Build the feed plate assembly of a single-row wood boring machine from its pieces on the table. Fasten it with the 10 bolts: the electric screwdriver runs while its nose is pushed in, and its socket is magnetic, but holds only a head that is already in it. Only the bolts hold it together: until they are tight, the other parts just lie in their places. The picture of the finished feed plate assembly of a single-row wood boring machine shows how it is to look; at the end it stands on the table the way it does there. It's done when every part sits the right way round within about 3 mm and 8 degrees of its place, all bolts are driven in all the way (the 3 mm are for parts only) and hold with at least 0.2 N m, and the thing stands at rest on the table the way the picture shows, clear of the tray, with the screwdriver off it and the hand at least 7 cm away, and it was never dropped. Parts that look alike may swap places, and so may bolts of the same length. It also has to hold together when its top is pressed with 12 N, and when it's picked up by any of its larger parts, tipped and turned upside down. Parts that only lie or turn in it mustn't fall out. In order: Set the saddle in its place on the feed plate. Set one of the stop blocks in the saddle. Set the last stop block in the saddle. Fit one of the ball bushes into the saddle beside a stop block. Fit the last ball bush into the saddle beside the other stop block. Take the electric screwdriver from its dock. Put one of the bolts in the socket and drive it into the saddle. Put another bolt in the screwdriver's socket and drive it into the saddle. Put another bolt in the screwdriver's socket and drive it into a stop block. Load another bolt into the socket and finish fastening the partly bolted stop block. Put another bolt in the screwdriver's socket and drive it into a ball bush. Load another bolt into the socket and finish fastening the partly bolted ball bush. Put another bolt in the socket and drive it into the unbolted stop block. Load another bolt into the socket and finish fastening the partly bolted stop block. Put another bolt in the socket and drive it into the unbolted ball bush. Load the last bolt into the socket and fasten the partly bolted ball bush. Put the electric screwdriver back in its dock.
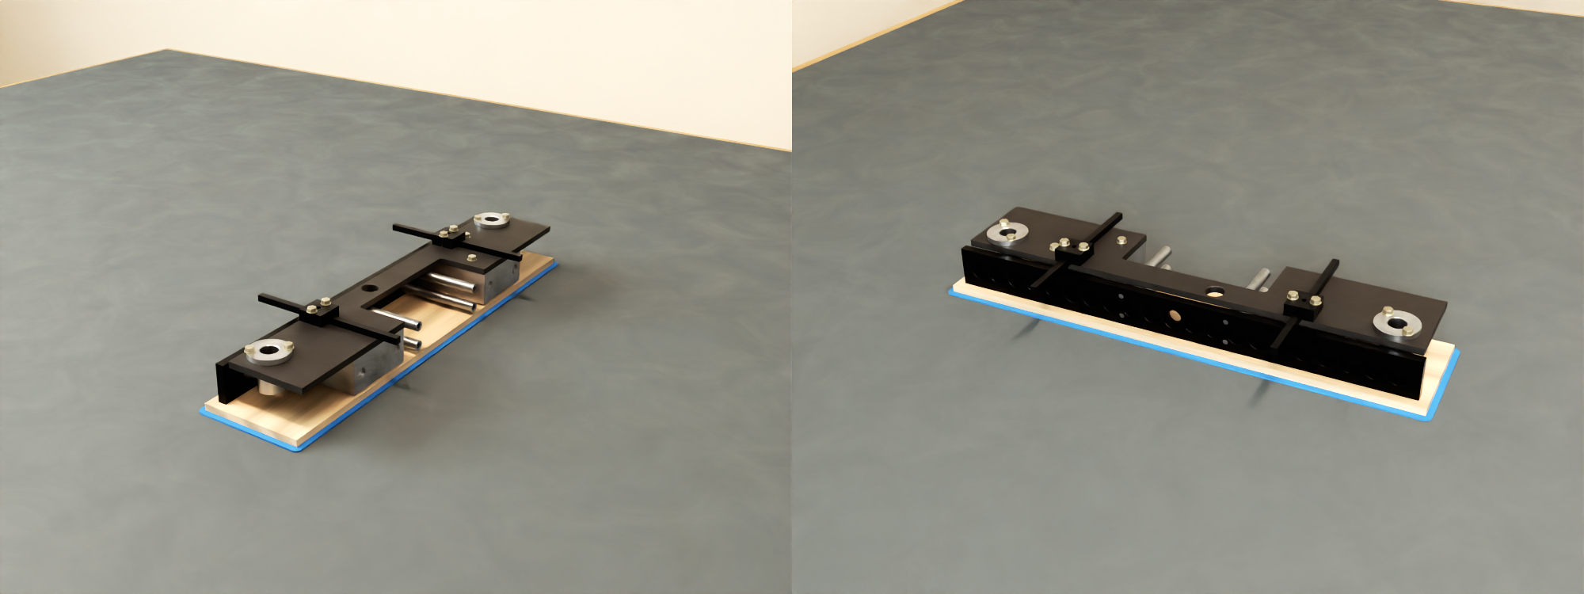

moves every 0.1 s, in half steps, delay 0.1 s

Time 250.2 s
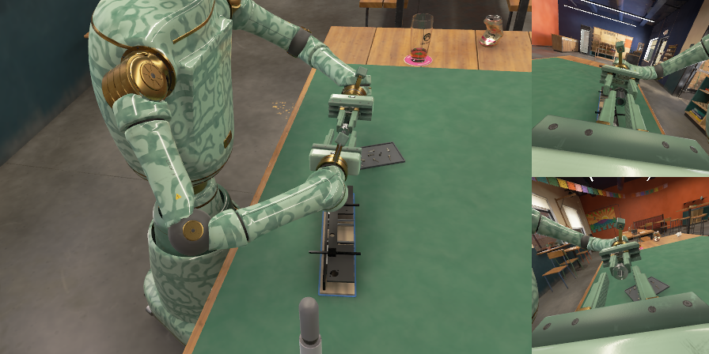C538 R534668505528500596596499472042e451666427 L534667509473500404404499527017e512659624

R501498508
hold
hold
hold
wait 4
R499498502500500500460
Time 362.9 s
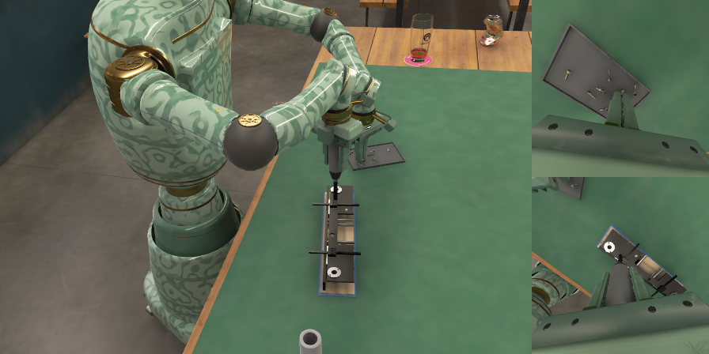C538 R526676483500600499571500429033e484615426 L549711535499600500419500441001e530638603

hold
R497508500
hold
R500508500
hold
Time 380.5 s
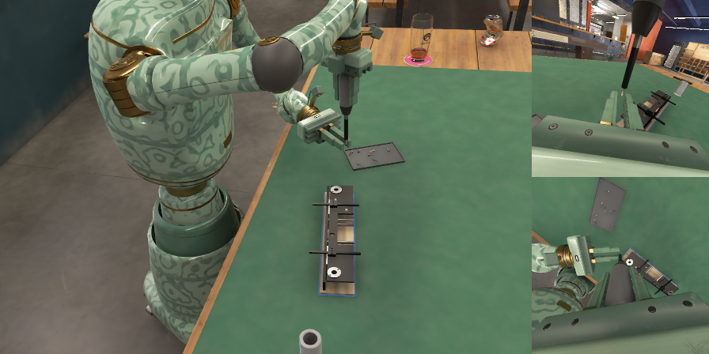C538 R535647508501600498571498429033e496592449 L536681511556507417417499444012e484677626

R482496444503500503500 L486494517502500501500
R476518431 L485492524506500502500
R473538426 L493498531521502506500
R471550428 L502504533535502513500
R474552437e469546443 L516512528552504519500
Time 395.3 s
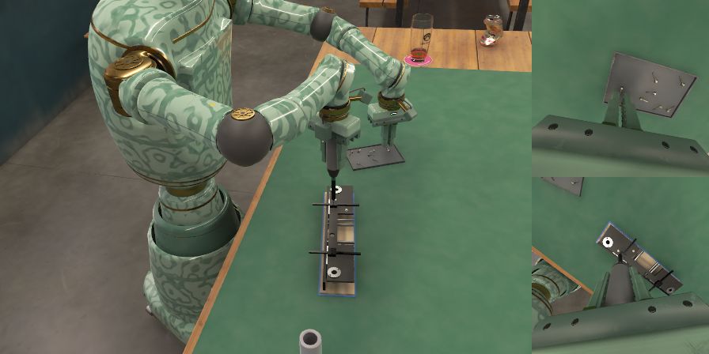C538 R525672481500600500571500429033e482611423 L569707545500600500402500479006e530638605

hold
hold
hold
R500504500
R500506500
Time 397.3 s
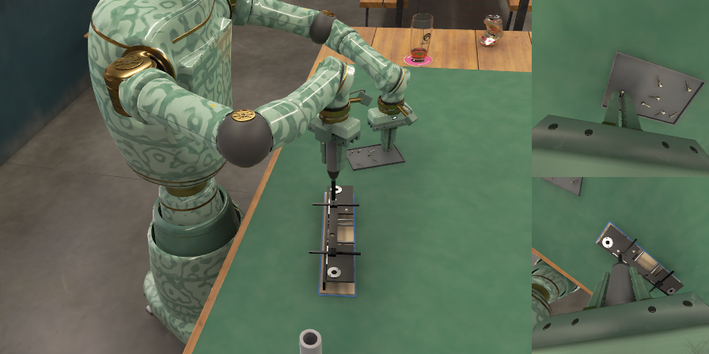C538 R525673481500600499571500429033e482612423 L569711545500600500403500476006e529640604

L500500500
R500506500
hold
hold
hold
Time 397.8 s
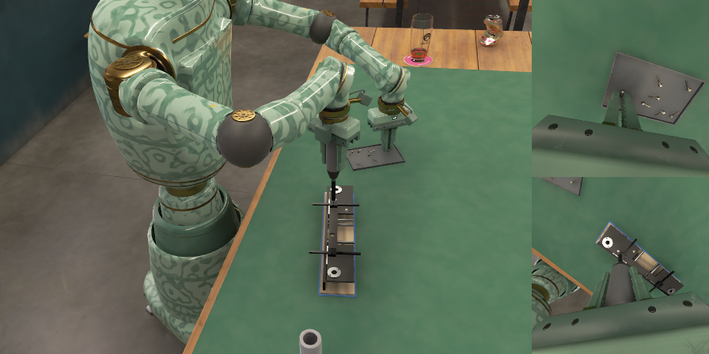C538 R525673481500600499571500429033e482612423 L569711545500600500403500476006e529640604

hold
hold
R500506500
R500508500 L500500500500500500494
hold
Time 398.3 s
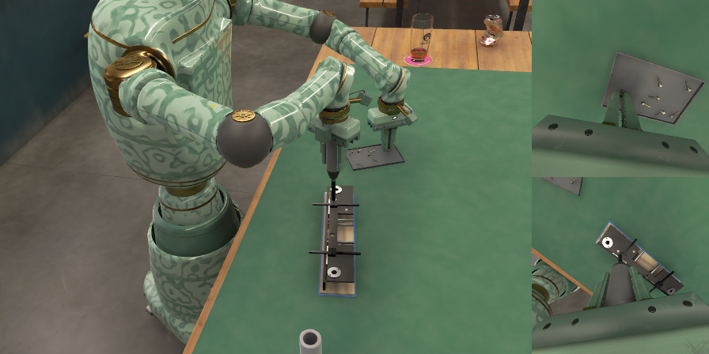C538 R525673481500600499571500429033e482612423 L569711545500600500403500476006e529640604

hold
hold
hold
hold
R500508500
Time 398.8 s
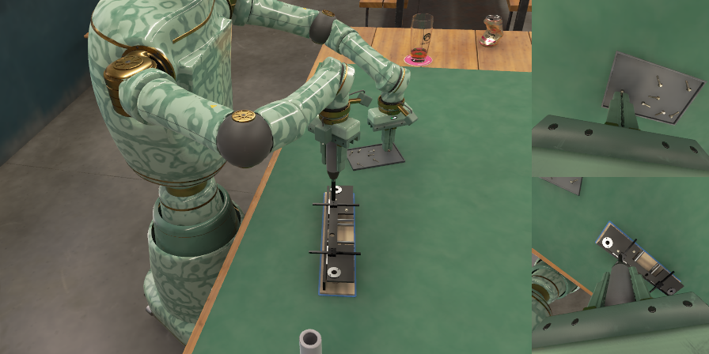C538 R525673481500600499571500429033e482612423 L569711545500600500403500476001e529640604

hold
hold
hold
hold
hold
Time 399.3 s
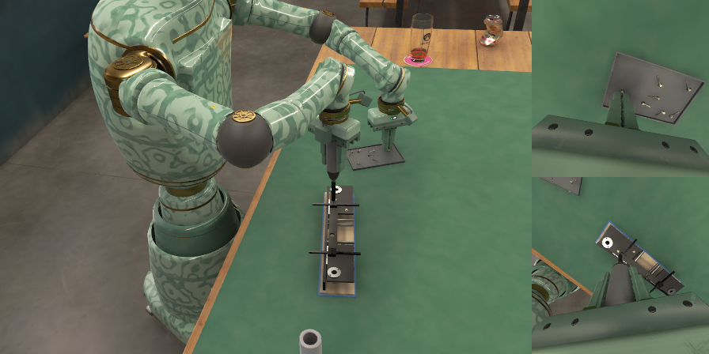C538 R525674481500600499571500429033e482612423 L569711545500600500403500476001e529640604

R500508500
hold
hold
hold
hold
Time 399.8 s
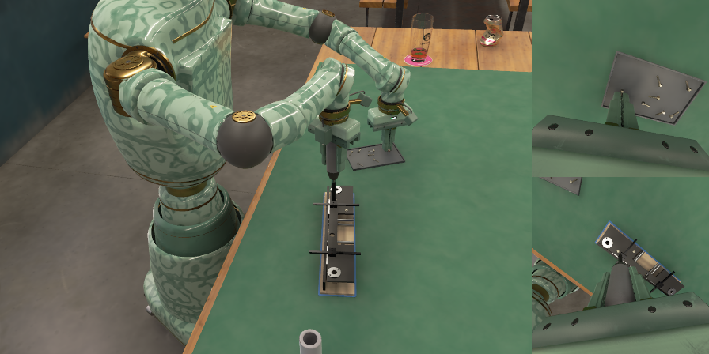C538 R525674481500600499571500429033e482612423 L569711545500600500403500476001e529640604

hold
R500508500
hold
hold
hold
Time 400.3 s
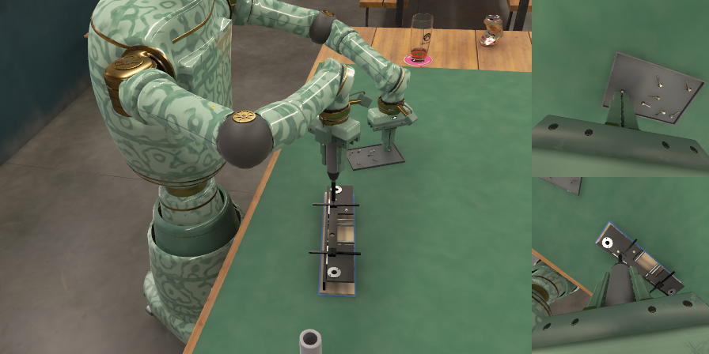C538 R525674481500600499571500429033e482612423 L569711545500600500403500476001e529640604

hold
hold
hold
R500508500
hold
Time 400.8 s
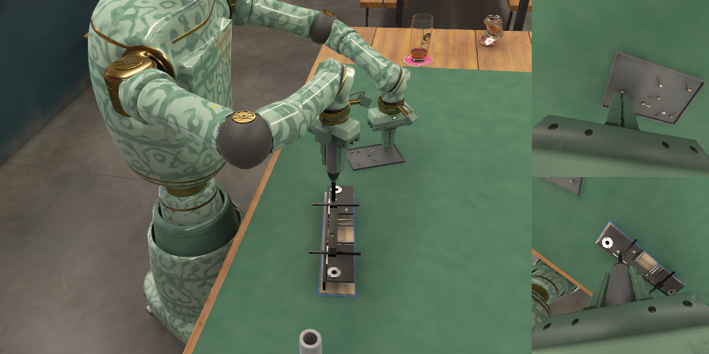C538 R525674481500600499571500430033e482612423 L569711545500600500403500476001e529640604

hold
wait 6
Re502494501
hold
hold
hold
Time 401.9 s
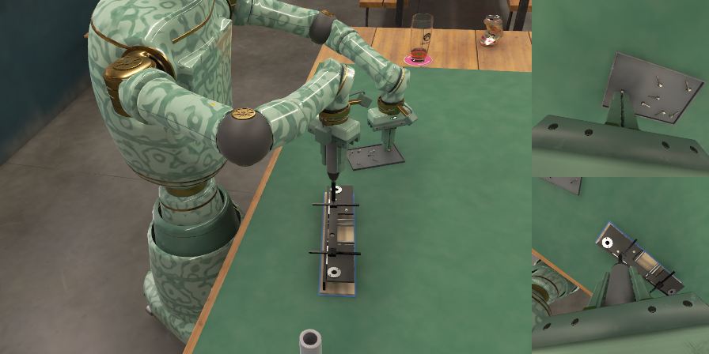C538 R525674481500600499571500429033e483611424 L569711545500600500403500476001e529640604

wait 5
R500506500 L500498500
R500500500 L500490500
R500490500 L498482499
R499474502 L495468496497498497500
R501458506 L489458488489496494500
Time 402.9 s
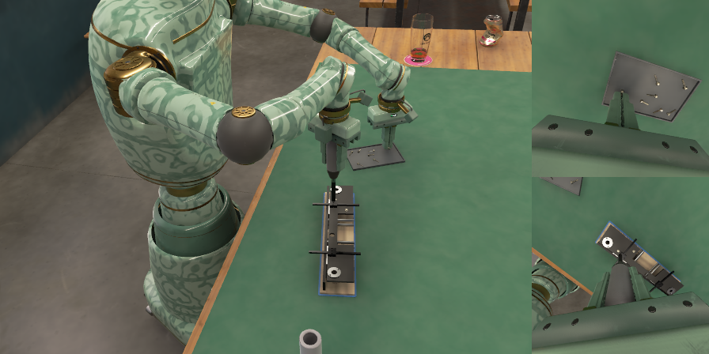C538 R525672481500600500571500429033e482609423 L569707545501600499403500475001e530638606

R505440517 L477458474473492483500
R512434530 L464464458457488473500
R519428546 L453468446444486467500
R523426555 L447468439435484465500
R523426557 L442464435431486467500
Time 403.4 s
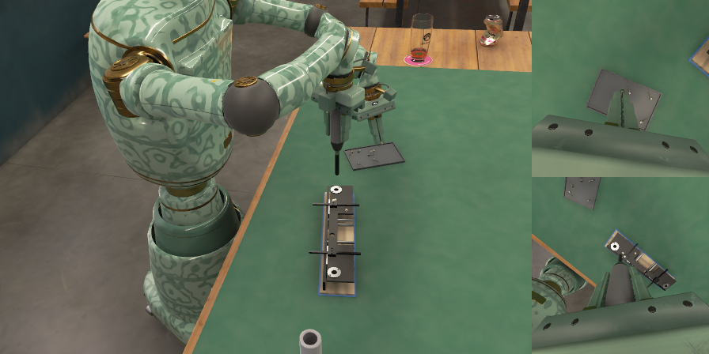C538 R529654490500600499571500429033e488597432 L559697533527588461408511462001e522643623

R523430557 L439460435428488467500
R521448556 L438458437427488466500
R518470554 L437456438426490468500
R515490551 L439456442427492469500e374616493
R513502547 L441460449432494473500
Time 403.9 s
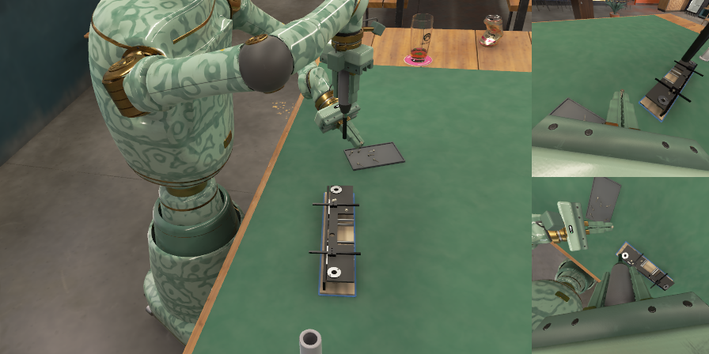C538 R535643505500600499571500429033e494589447 L543685515551535422416505447001e498668629

R509506533 L455472466450494480500
R506504521 L471484479467496486500
R502502510 L485494490484498492500
L494500498
R499498502
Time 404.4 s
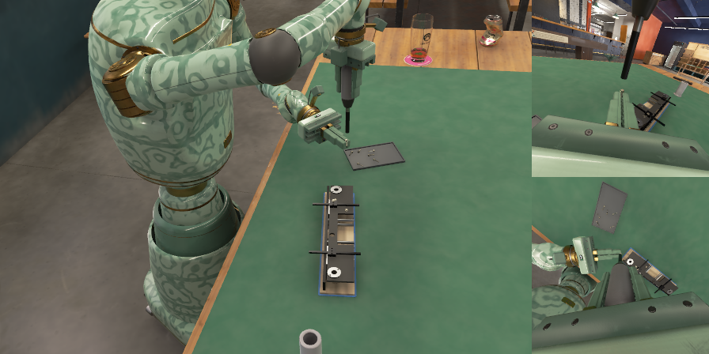C538 R536644511500600499571499429033e496590451 L536680510556506418417499444001e478681623

hold
hold
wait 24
R498500499
R495510496
R494520495
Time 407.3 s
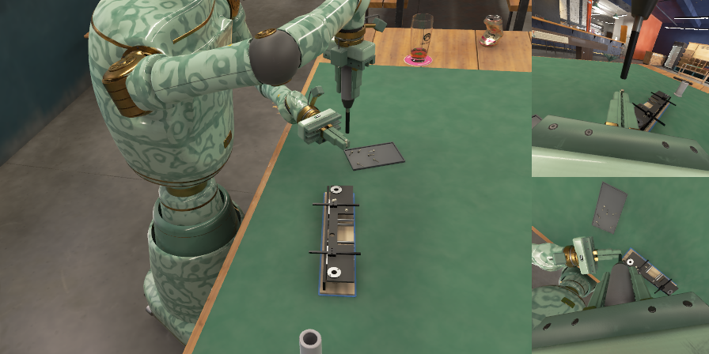C538 R536645510500600499571499429033e496590451 L536680510556506418417499444001e478681623

R495518496
R498510499
R499504502
R499504502
hold
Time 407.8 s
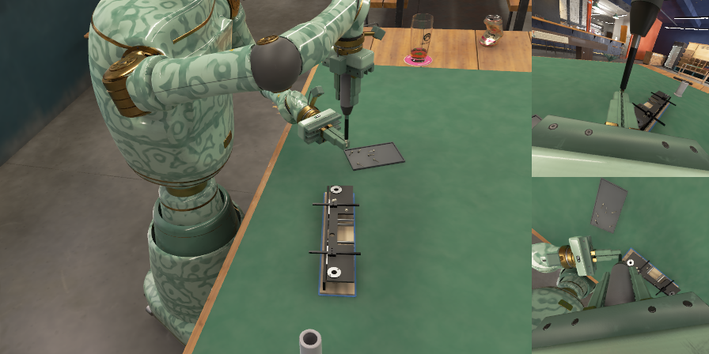C538 R536649510500600499571500429033e496593450 L536680510556506418417499444001e478681623

R498502499
R498506499
R500510500
R499510502
R497510500
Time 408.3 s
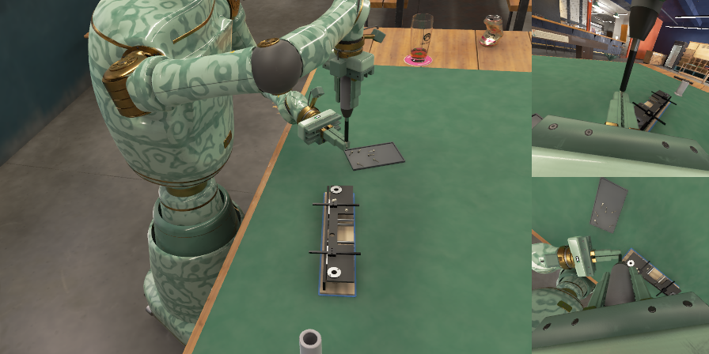C538 R536650510500600499571500429033e497594450 L536681510556507418417499444001e478681623

R497508500
R498508499
hold
R499504502
R499498502
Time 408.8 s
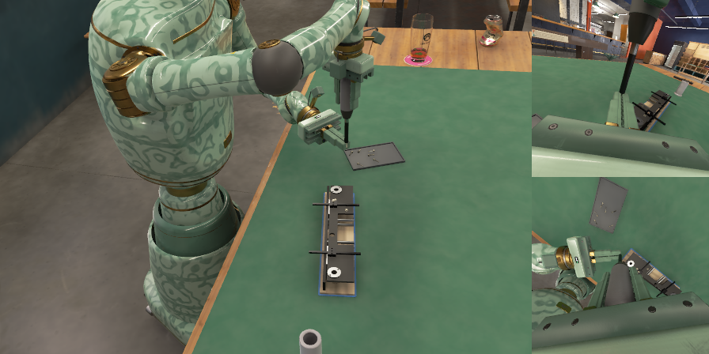C538 R536651510500600499571499429033e497594450 L536681510556507418417499444001e478681623

R497496500
R498496499
hold
hold
R499498502
hold
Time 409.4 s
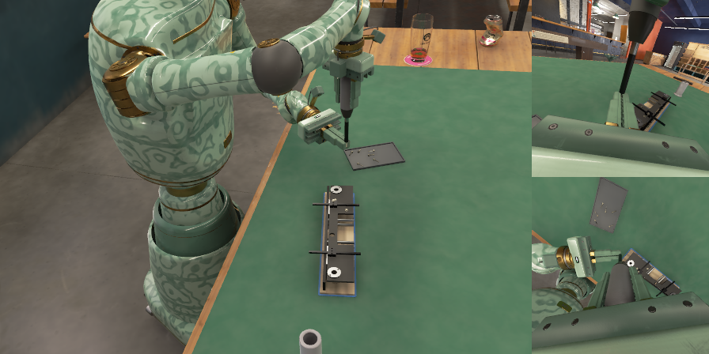C538 R536650510500600500571500429033e497594450 L536681510556507418417499444001e478681623

hold
hold
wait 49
L498498499500500500514
L498498499500500500510
hold
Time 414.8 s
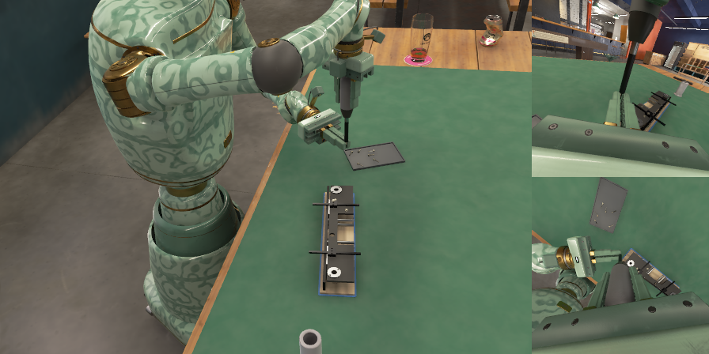C538 R536651510500600499571499429033e497594450 L536680510556507418417499444015e478681623

L499500502
R498492499
R498484499 L497500503
R497476495 L496498505
R494470482 L494498508
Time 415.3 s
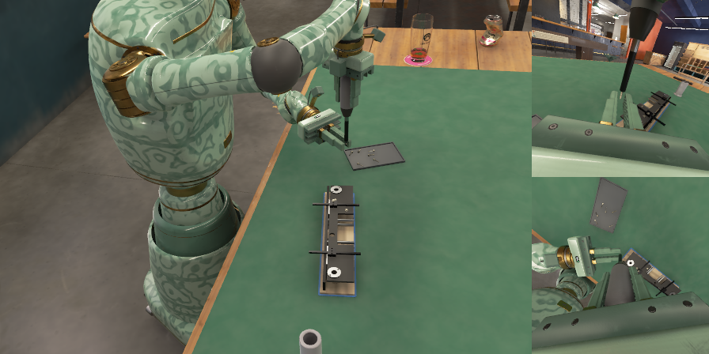C538 R536649510500600500571500429033e496592450 L536681510556507418417499444011e478681623

R488478464 L490498515
R482496446 L485494524500500503500
R478514435 L490498531506498512503
R476530431499500502500 L501506537514496527500
R474542430 L520516539525494546495
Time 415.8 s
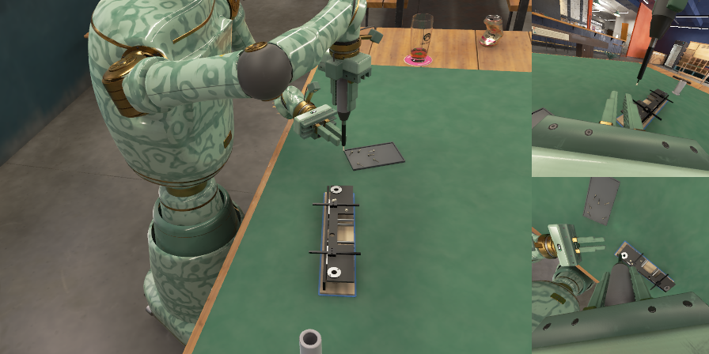C538 R532648497501600500571499429033e489593436 L534680517556513418418495443014e481676631

R476544431e467540439 L535528539532488562500e599440518
R475544436 L542536540538482570494
R477544443 L541536541543480571500
R481542456 L542534547546474571500
R489538476 L542530547548468568500
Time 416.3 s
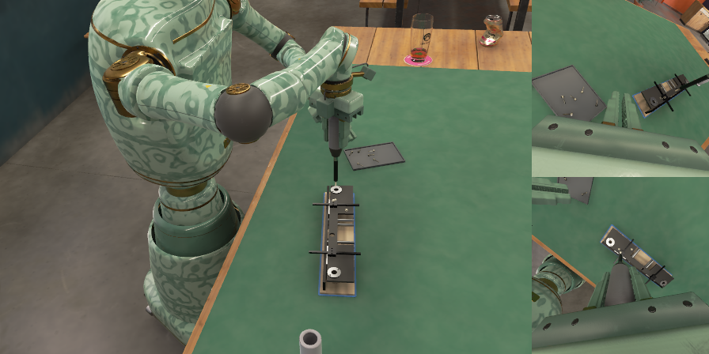C538 R525661479500600499571499429033e481603422 L544689528542568440439472426007e506661630

R495530491 L542528547550466562500
R498520499 L540524549554464557500
R500510500 L536524545550466549503
L529526537544470538503
L519532524531478525497
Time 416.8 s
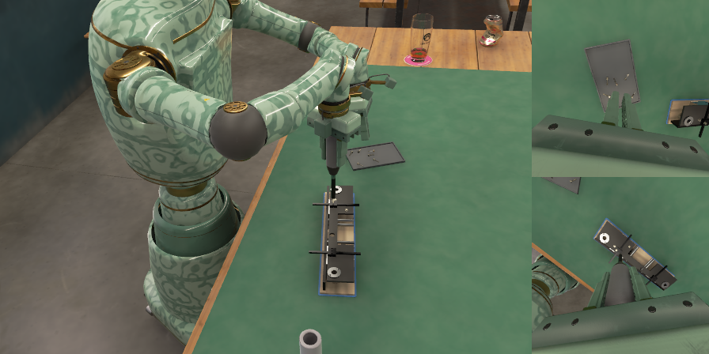C538 R525668477500600499571499429033e480607421 L554697541508599488478490403010e523649612

L510540513515488513500
L502538504
L499528502
L500516500
hold
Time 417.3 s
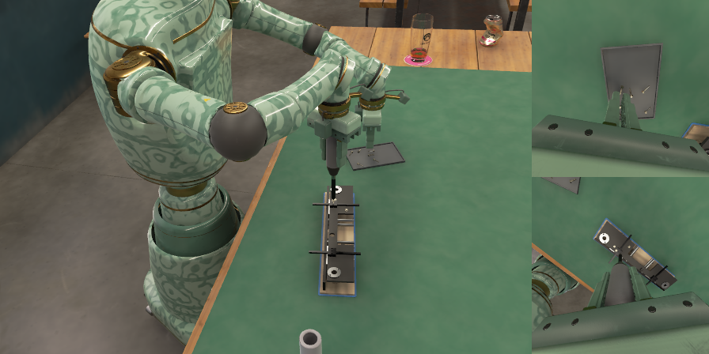C538 R525668477500600499571500429033e480607421 L556707544499600499487499401005e523651608

hold
hold
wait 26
L502500501
L506500499
L508502499502502501500
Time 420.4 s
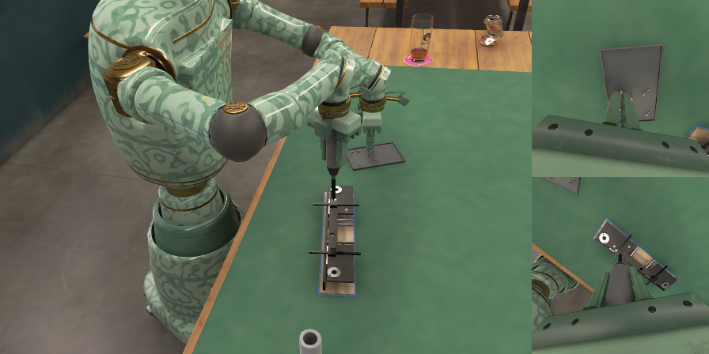C538 R525668477500600499571500429033e480607421 L557707543499600499487499401005e523651608

L506504499
L502506501
L499504502
L500502500
L498502499
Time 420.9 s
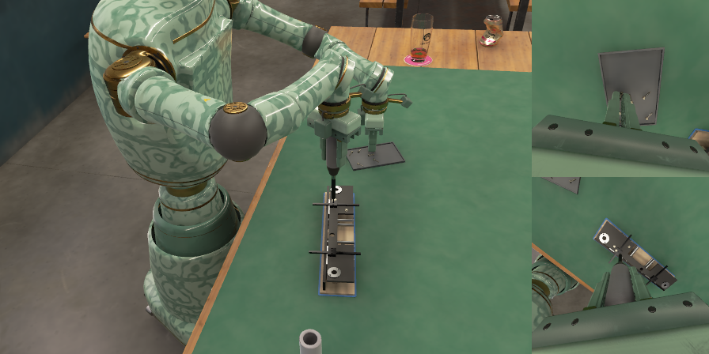C538 R525668477500600499571500429033e480607421 L558709543499600500486500401005e523652606

L497502500
L497502500
L500502500
L500504500
L500498500
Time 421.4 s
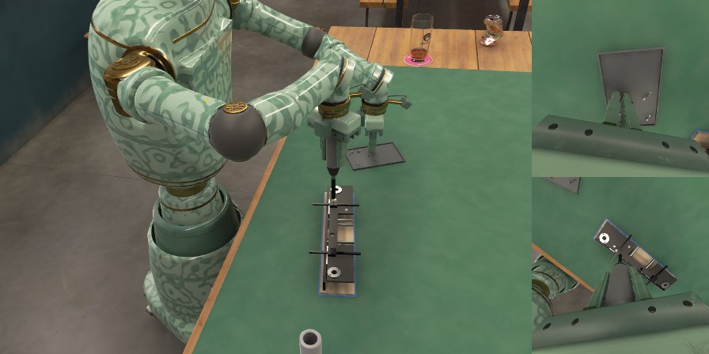C538 R525668477500600499571499429033e480607421 L558709543499600500486500401006e523652606

hold
hold
hold
hold
hold
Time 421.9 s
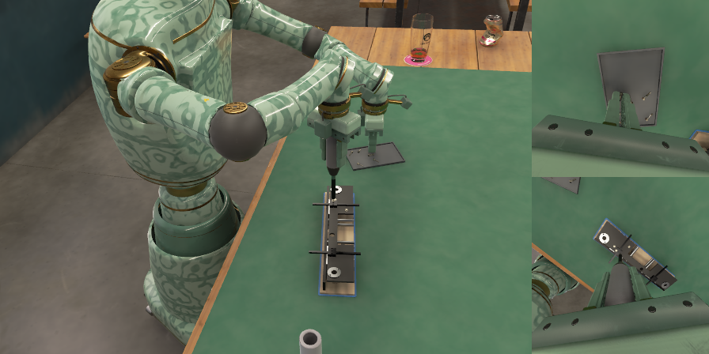C538 R525668477500600499571500429033e480607421 L558709543499600500486500401005e523652606

hold
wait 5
L499500502
L500502500
L503502500
L504500498
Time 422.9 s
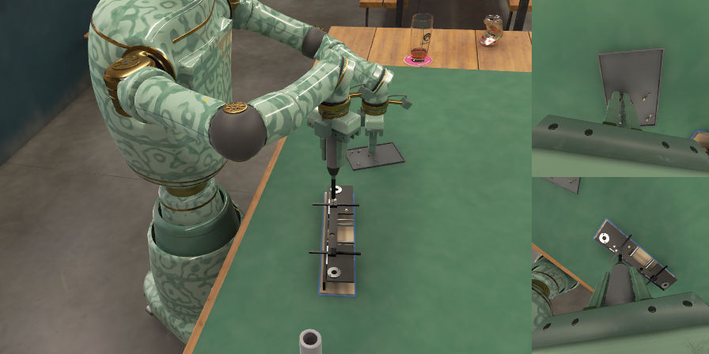C538 R525668477500600499571499429033e480607421 L558709543499600500486500401006e523652606

L507500498
L507500498
L507500498
L510500498
L510500498
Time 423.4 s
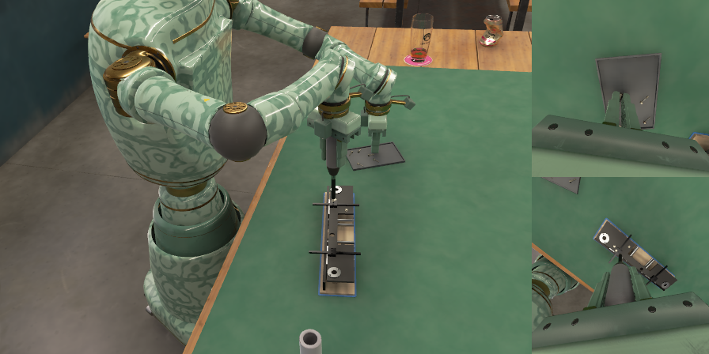C538 R525668477500600499571500429033e480607421 L560709542499600500486500401006e523652604

L508500499
L508500499
L510500498
L508500496
L508500496
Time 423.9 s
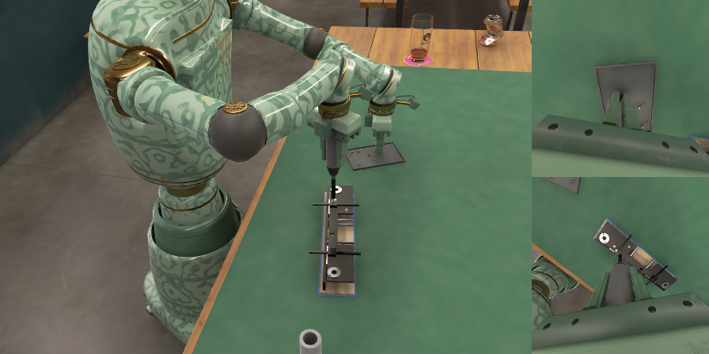C538 R525668477500600499571500429033e480607421 L563709542499600500486500401006e524651602

L510500498
L508500499
L507500498
L505500497501500498504
hold
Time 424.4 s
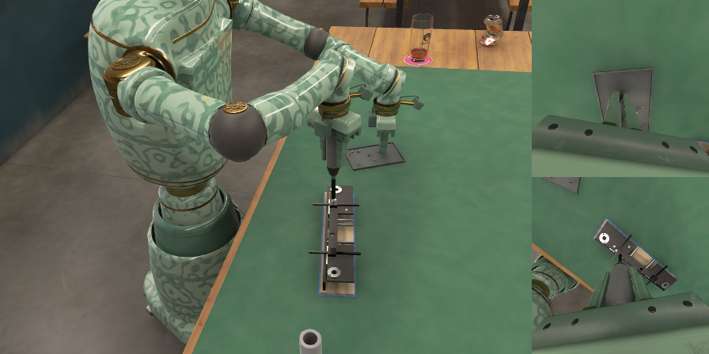C538 R525668477500600499571500429033e480607421 L565709541499600500486500401010e525651600

hold
L499496502
L499494502
L496490502
L493486502498500499503
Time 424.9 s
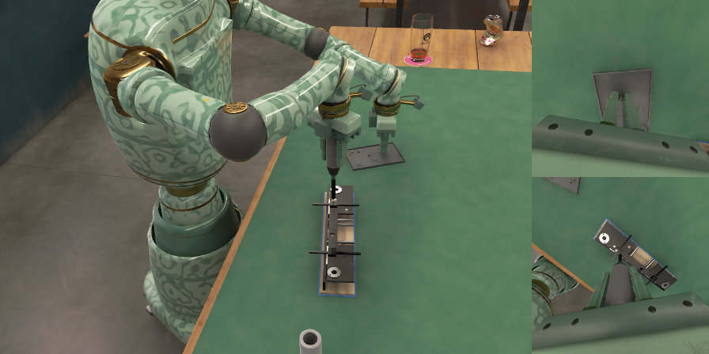C538 R525668477500600499571500429033e480607421 L565708541499600501486501401009e525650601

L492488501498500499503
L489494501500500500496
hold
hold
hold
hold
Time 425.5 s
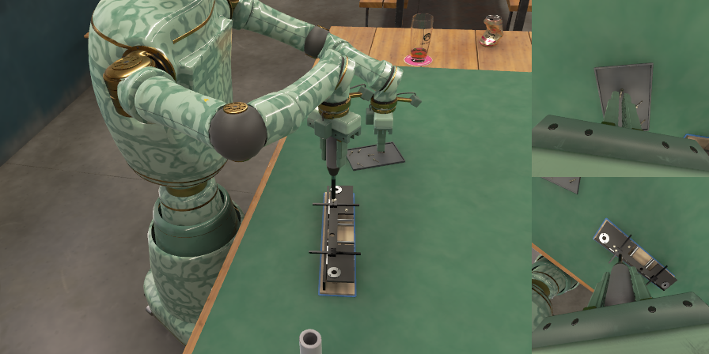C538 R525668477500600499571500429033e480607421 L564707541500600500486500401007e525650602

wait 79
R499502502
R499506502
R499506502
R500504500
hold
R501500498
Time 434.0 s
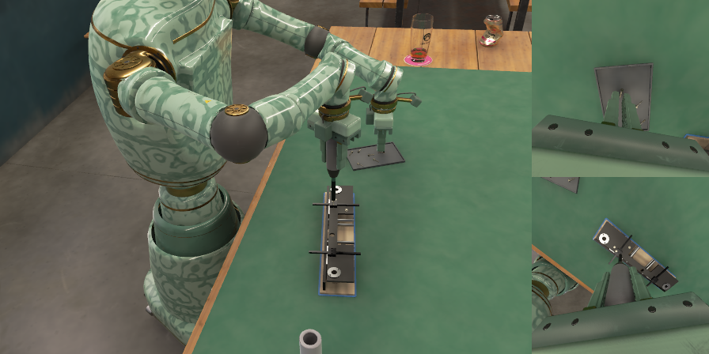C538 R525670477500600499571500429033e480608421 L564707541500600500486500401007e525650602

R502498501
R499498504
R495496503
R492496501
R494498498
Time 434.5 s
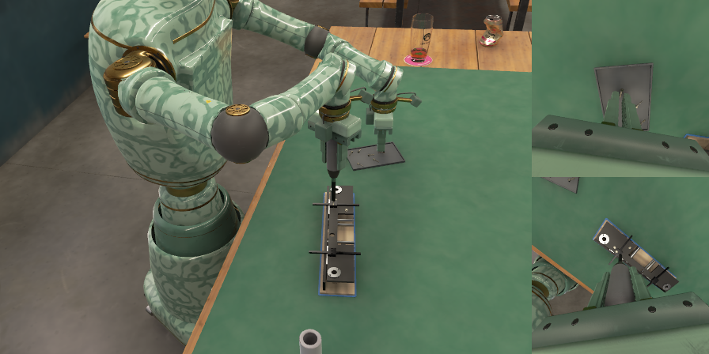C538 R524670477500600499571499430033e480608421 L564707541500600500486500401007e525650602

R497498495
R501498496
R503498497
R504498501
R503498503
